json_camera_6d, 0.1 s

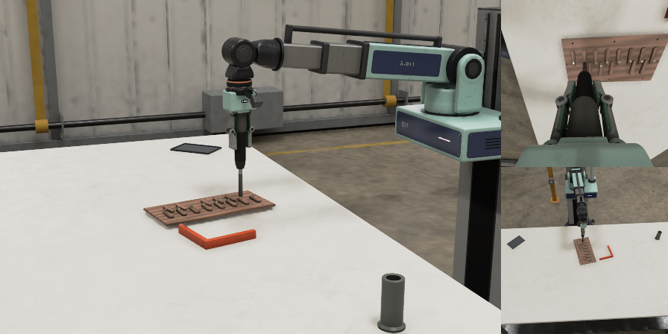R -26 -63 1920, 1 96 27, -87 14 -47, 29. Base. Camera 601, -1 -97 -26
{"arm": {"position": [-0.026, -0.063, 1.920], "rotation": [0.495, 0.226, -0.839, -0.869, 0.141, -0.475], "gripper": 0.029}, "base": [0.000, 0.000, 0.000]}

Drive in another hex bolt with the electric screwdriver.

{"arm": {"position": [-0.026, -0.058, 1.921], "rotation": [0.495, 0.226, -0.839, -0.869, 0.139, -0.476], "gripper": 0.000}, "base": [0.000, 0.000, 0.000]}
